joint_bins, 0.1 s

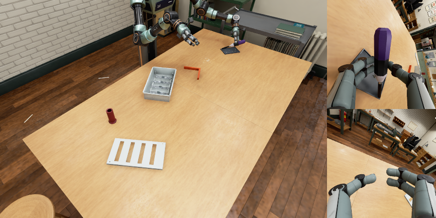R joints 30 29 106 16 -67 74, 701 -399 364, 92 -14 -36, 6 -87 49, 20, tips 0 -19 129, 12 18 131, -12 18 131. L joints 34 28 46 82 -71 65, 667 339 71, 52 -68 -52, -10 -65 75, 24, tips 0 20 146, 12 -21 146, -12 -21 146. Torso joints 689. Base. Camera 1209 -1270 877, -46 52 -72, 76 65 -1

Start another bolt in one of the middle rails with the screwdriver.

128 128 128 128 128 128 39 128 128 128 128 128 128 128 128 128 128 128 128 128 128 128 19 128 128 128 128 128 128 128 128 128 128 128 128 128
